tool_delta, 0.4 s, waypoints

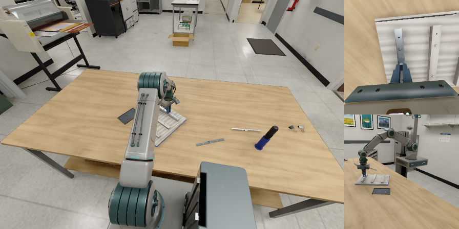R -27 733 725, 0 100 -1, -67 -1 -75, 7. Base. Head -80 47. Camera 786, 0 73 68, 100 0 0

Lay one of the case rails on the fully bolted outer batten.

R500499504500500500494 B500500500
